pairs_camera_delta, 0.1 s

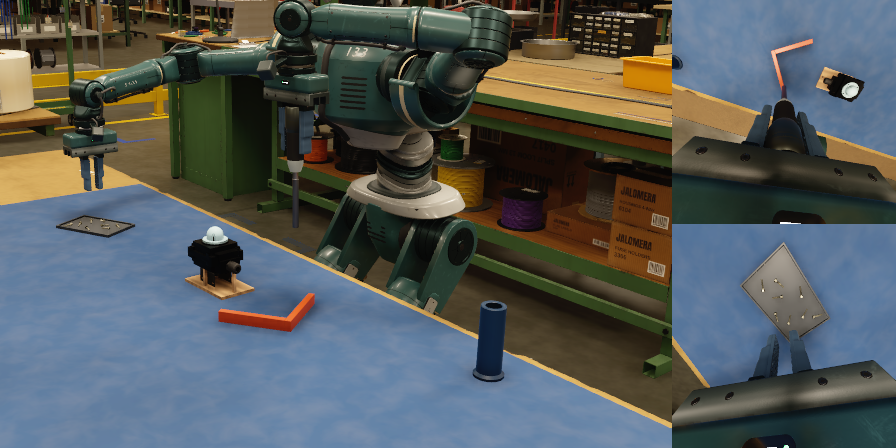R -554 -91 2022, -1 95 30, -76 18 -62, 17. L -67 -133 1492, -1 96 28, -72 -20 66, 34. Base. Camera 1377, 2 -95 -30

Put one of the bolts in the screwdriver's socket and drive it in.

R: position x=-10 y=+5 z=-1 rotation rx=+0.3 ry=+1.8 rz=+1.0 grip=-8 | L: position x=-44 y=-7 z=+26 rotation rx=+0.2 ry=-12.6 rz=-3.2 grip=-34 | base forward=+0 left=+0 turn_left=+0.0
